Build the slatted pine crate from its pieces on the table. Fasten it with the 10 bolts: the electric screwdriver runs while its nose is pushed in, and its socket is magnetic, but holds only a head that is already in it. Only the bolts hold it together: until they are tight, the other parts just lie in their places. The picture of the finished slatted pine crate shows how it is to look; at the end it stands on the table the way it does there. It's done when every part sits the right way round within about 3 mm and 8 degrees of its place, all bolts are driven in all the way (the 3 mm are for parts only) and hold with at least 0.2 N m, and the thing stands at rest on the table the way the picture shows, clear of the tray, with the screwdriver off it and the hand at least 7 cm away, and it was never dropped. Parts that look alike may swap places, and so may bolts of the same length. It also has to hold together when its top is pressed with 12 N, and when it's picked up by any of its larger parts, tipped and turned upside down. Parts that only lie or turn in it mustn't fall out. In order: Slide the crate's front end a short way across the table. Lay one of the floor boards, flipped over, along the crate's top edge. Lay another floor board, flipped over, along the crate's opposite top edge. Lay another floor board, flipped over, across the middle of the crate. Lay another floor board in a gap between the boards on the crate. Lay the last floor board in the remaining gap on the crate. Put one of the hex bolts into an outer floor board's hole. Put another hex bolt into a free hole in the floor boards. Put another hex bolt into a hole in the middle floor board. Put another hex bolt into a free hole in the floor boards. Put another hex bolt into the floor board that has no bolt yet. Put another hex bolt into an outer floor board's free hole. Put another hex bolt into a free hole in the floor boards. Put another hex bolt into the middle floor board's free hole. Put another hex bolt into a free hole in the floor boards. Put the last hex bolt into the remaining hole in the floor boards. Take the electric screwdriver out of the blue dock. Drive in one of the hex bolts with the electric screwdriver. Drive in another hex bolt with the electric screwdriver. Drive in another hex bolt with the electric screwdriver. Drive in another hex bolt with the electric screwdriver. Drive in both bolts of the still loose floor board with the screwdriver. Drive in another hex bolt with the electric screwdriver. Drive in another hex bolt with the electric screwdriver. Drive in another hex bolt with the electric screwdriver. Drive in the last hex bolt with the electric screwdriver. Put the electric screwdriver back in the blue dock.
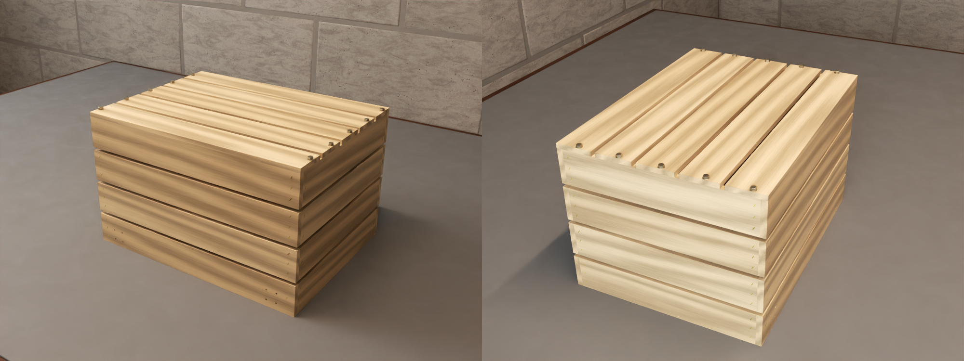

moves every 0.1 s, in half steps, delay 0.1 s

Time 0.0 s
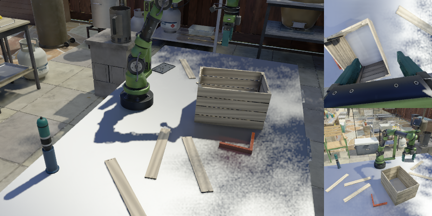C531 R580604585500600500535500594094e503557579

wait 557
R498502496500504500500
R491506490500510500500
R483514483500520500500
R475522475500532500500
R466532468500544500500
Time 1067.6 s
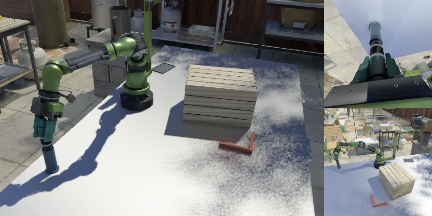C531 R404647447481591464588500453039e478585512

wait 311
R500496502
R502490500
R502484500
R502480500498500502500
R500472504492500504500
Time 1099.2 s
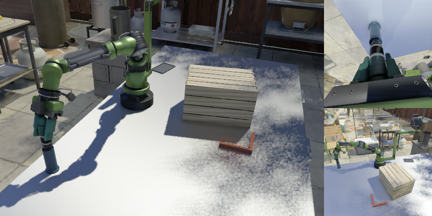C531 R404645447480591463588500453039e479584513

R502462508488500507500
R507450512488500507500
R511440515488500507500
R515432525480500509500e537456548
R516428529481500511500
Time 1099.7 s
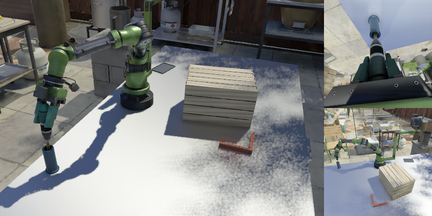C531 R406631451474584452588500453039e485575522

R515426523490500507500
R511436511
R510460499500498500500
R516478491500494500500
R531478482502488500500
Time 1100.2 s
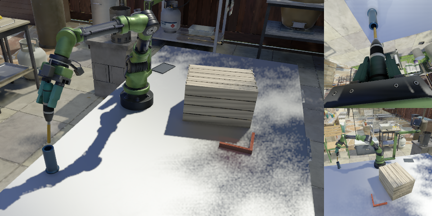C531 R411617453474581447590500456039e489569529

R553474475502484500500
R574474464502478500500
R588478461504472500500e521498511
R598480461504470500500
R602482466504470500500
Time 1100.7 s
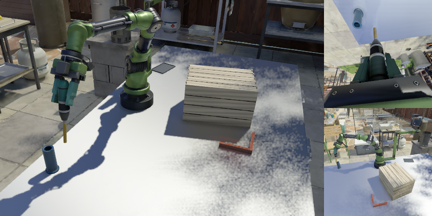C531 R430612445485582446597502475039e493568533

R605482472504470500500
R605482478504470500500e521496517
R607484482504470500500
R607486486502470500500
R606490490502470500500
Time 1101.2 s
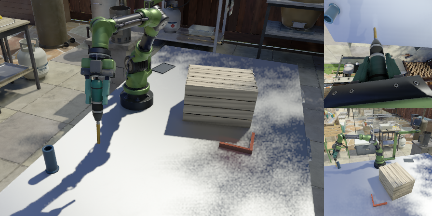C531 R462607440501584446600502506039e498566538

R604490496504470500500
R604490504504470502500e519498519
R605488512504470502500
R605486518504470502500
R604484524502468500500
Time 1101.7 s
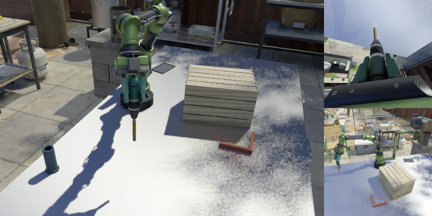C531 R488605442513586451595503531039e502565544

R602484532502468500500
R598482539504470500500e510490534
R597478547504470502500
R591478553504468502500
R589484559502468500500
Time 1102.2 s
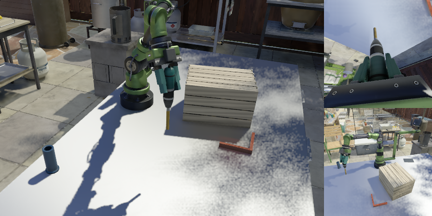C531 R517600456526588461580503560039e504561554

R586488567502468500500
R578490576504468502500e491484549
R571488580504470502500
R565486585502470502500
R555484591502470502500
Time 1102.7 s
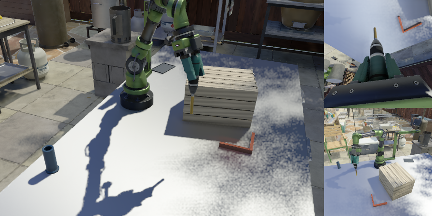C531 R536597478535589471559503580039e498556567

R543484598504470502500
R529486597504472502500
R517488585504476502500e357488478
R508488578504478502500
R501484584502478500500
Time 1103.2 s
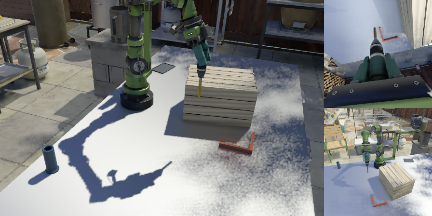C531 R542594499538590481541501591039e468552567

R496486600502474500500
R488488607502472502500
R482492607502472502500
R479500599502474502500
R477508589502476502500
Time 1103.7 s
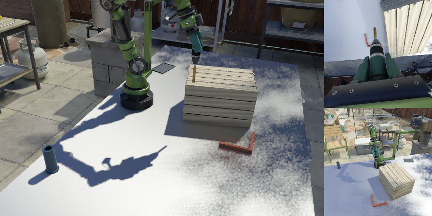C531 R538592526541591492517501598039e446557564

R478514571502480502500
R481516549502486502500
R488516529502492502500
R495512512
R498506504
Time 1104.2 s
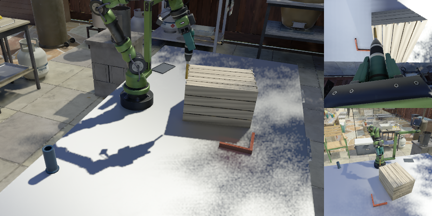C531 R534596538541591497506500600039e439561564

hold
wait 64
R500500498
hold
R500502500
R502502500
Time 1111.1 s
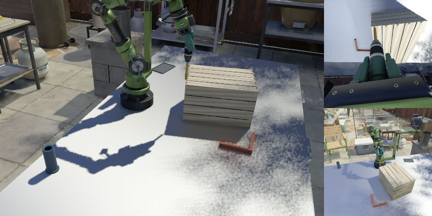C531 R534597538541591497506500600039e439561564

hold
hold
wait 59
R500502500
R502506500
R502508500
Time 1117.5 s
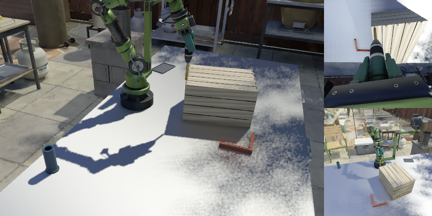C531 R534598538541591497506500600039e439561564

R500506500
R500504500
R500506500
R500506500
R498506500
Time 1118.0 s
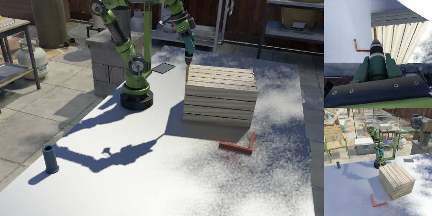C531 R534600538541591498506500600039e438561564

R498506500
R500508500
R500510500
hold
R500508500
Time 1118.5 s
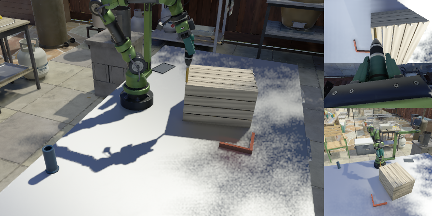C531 R534600538541591498506500600039e438561564

R500510500
hold
hold
R500510500
hold
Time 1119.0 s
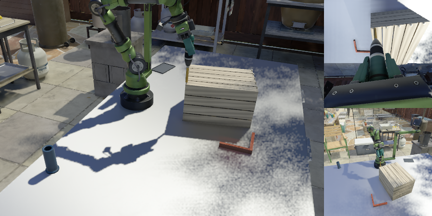C531 R534601538541591498506500600039e438561564

R500510500
R500512500
hold
hold
hold
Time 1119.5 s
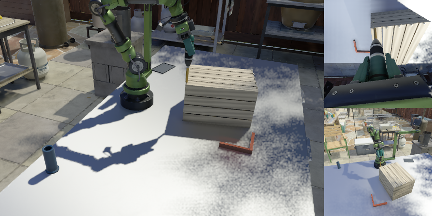C531 R534601538541591498506500600039e438561564

hold
R500512500
hold
hold
hold
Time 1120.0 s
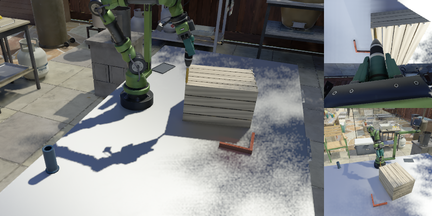C531 R534601538541591498506500600039e438561564

hold
R500512500
hold
hold
hold
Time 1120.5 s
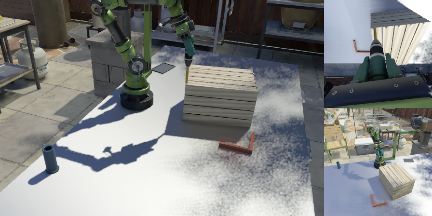C531 R534601538541591498506500600039e438561564

R500512500
hold
hold
hold
hold
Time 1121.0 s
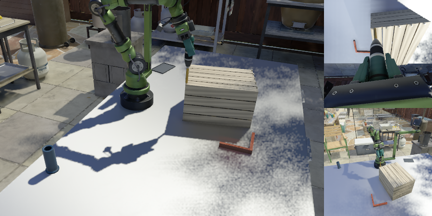C531 R534602538541591498506500600039e438561564

hold
hold
hold
R500512500
hold
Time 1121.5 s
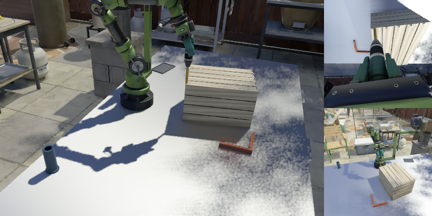C531 R534602538541591498506500600039e438561564

hold
hold
hold
hold
hold
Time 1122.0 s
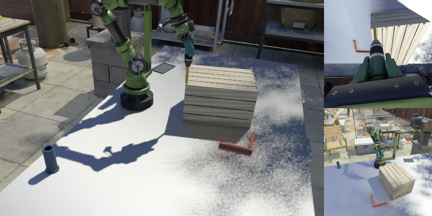C531 R534602538541591498506500600039e438561564

hold
hold
hold
Re544472604
hold
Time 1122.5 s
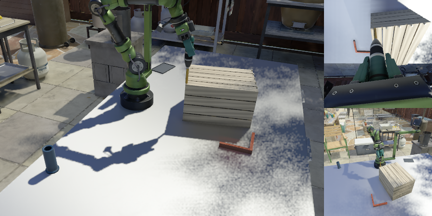C531 R534602538541591498506500600039e439560569

hold
hold
R500510500
R500504498
R500494498
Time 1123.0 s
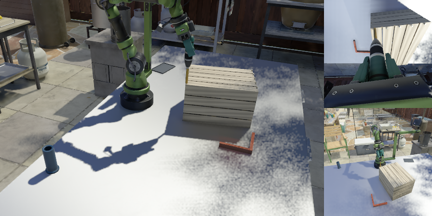C531 R534602538541591498506500600039e443558577

R498486498
R498482498
R498474498
R498476500
R500482506
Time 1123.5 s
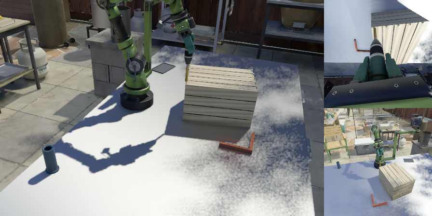C531 R534597538540591497506500600039e444557577

R503492514
R506496528
R508494542
R509494546
R506498540
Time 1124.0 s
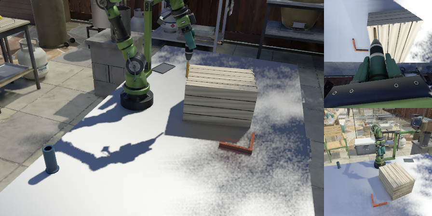C531 R535595545541591497506500600039e442558578

R505502526
R505504514
hold
hold
R500498500
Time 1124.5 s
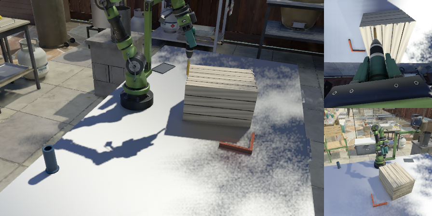C531 R536596550541591497506500600039e442558578

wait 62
R500500500
R502506502
R502508502
R500506502
R500506500
R500506500
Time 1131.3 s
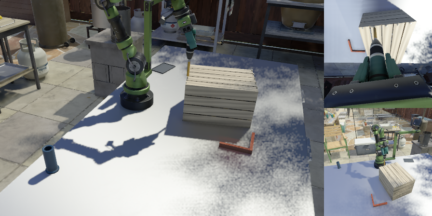C531 R537598550541591497506500600039e441558578

R500506500
R498506500
R498508500
R500506500
R502508500
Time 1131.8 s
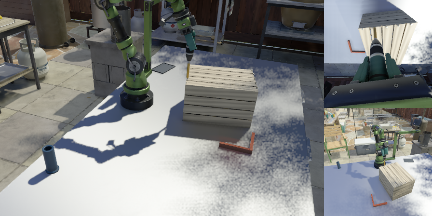C531 R536600550540591497506500600039e441559578

R502510500
R500510500
R500510500
hold
R502510500
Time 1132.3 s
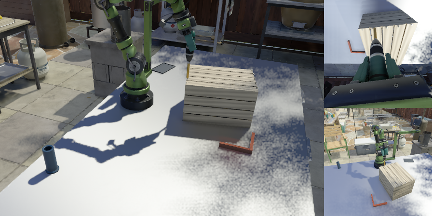C531 R536601550540591497506500600039e441559578

R502512500
hold
R500512500
hold
hold
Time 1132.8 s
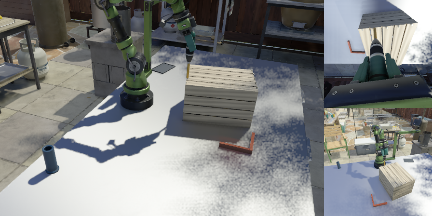C531 R536601550541591497506500600039e441559578

R502512500
hold
hold
R500512500
hold
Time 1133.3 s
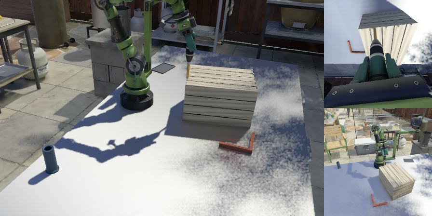C531 R536601550540591497506500600039e441559578

hold
R502512500
hold
hold
hold
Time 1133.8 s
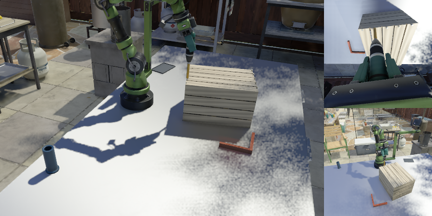C531 R536601550540591497506500600039e441559578

hold
R500512500
hold
hold
hold
